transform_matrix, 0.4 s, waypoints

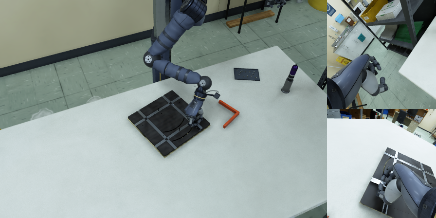R 143 -578 28, 23 -21 -95, -68 -73 0, 2, tips 18 35 107, 19 59 108, 6 45 63, -10 43 56, -22 42 51. L 540 159 275, 1 0 -100, -100 -10 -1, 12, tips 17 -27 106, 17 -66 108, 7 -43 75, -10 -40 66, -22 -39 60. Base. Camera 100 -1607 1369, -8 64 -77, 99 13 0
right matrix: 0.694 -0.682 0.229 0.143 -0.649 -0.731 -0.208 -0.578 0.310 -0.004 -0.951 0.028; gripper: 0.002; thumb: 0.018 0.035 0.107; index: 0.019 0.059 0.108; middle: 0.006 0.045 0.063; ring: -0.010 0.043 0.056; little: -0.022 0.042 0.051
left matrix: 0.099 -0.995 0.010 0.540 -0.995 -0.099 0.000 0.159 0.001 -0.010 -1.000 0.275; gripper: 0.012; thumb: 0.017 -0.027 0.106; index: 0.017 -0.066 0.108; middle: 0.007 -0.043 0.075; ring: -0.010 -0.040 0.066; little: -0.022 -0.039 0.060
base: 0.000 0.000 0.000

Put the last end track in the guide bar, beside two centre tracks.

right matrix: 0.684 -0.681 0.261 0.145 -0.651 -0.731 -0.204 -0.577 0.330 -0.030 -0.944 0.025; gripper: 0.000; thumb: 0.018 0.036 0.107; index: 0.019 0.057 0.107; middle: 0.007 0.045 0.063; ring: -0.010 0.044 0.056; little: -0.021 0.041 0.051
left gripper: 0.013; index: 0.017 -0.067 0.107; little: -0.021 -0.039 0.060
